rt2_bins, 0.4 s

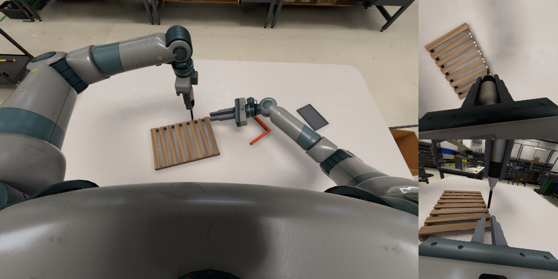R 535 -4 71, 3 94 -35, 100 -3 0, 15. L 537 97 173, 0 0 -100, 100 -4 0, 36. Base. Camera 117 1 710, 42 1 -91, 2 -100 0

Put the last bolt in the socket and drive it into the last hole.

0 128 128 128 128 128 128 224 128 128 125 128 128 128 254 128 128 128
